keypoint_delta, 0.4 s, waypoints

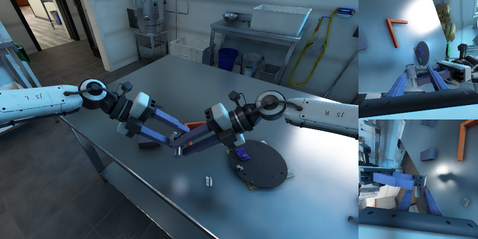R 8 394 314, -80 60 0, 60 80 0, 35. L -4 381 344, 80 59 -1, 59 -80 0, 63. Base. Head 0 42. Camera 1312, 0 67 74, 100 0 0

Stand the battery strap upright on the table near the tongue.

R533475501 L500499500494507500506491500 B500500500 E499500
